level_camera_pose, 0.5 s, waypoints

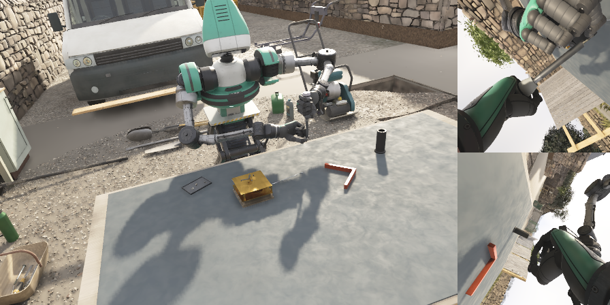R 255 675 1272, 79 26 -55, 57 0 82, 0, tips 18 40 106, 19 53 107, 7 43 71, -10 41 63, -22 40 57. L 258 527 1210, 10 2 -99, 99 -5 10, 0, tips 35 -65 102, 20 -38 68, 5 -37 68, -9 -32 64, -22 -31 61. Base. Camera 1563, -7 47 88, 99 14 0
R564669568579526445557500582000t500500500i500500500m500500500r500500500l500500500 L565632553510502401599495510000t500500500i500500500m500500500r500500500l500500500 B500500500

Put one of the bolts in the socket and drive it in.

Rt500501499i500499500m500500499 L565631553510502401599495510000t499496497i501494488m500494488r500490490l499490487
